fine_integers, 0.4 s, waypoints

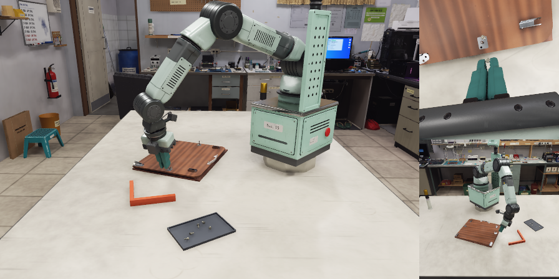R 210 431 59, 14 -32 -94, -91 -41 0, 6. Camera -596 1012 487, 67 -66 -33, -70 -72 1
20993,43054,5931,24493,-15799,4371,614

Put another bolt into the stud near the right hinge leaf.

22496,42154,5638,24360,-15524,4830,514
